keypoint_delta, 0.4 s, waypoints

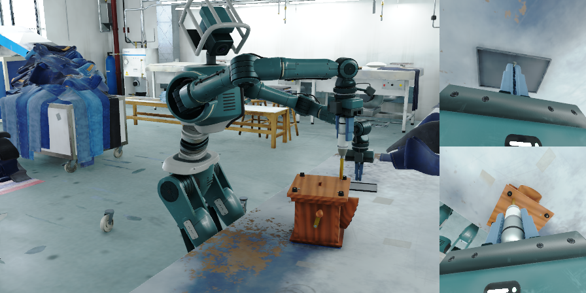R 381 314 1391, 4 100 2, 43 0 -90, 31. L 565 588 1817, 0 100 0, 92 0 -39, 2. Base. Camera 623, 0 24 97, 100 2 0

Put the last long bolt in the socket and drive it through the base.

R499506500514500472488500528 L488461479501500493500500509 B500500500
